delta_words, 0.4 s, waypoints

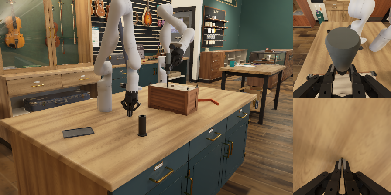R -100 438 1360, -9 100 2, 97 9 -23, 3. L 146 165 1491, -49 64 -58, -77 -1 64, 30. Camera 464, 0 24 97, 100 -1 0

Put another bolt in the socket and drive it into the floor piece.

R down 1 tipaway 0 open 1 L right 2 down 4 tipaway 0 close 30
